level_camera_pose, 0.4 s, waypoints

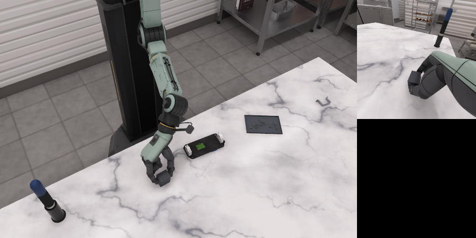R -54 964 543, 22 89 -41, -85 -3 -52, 20, tips 19 29 148, 20 83 150, 8 53 76, -14 50 69. Camera 996, 0 76 65, 100 0 0
R486741386522589459415497448020t500500500i500500500m500500500r500500500

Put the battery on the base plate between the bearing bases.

R488737387521589459414497449006t502527492i504473492r500501499
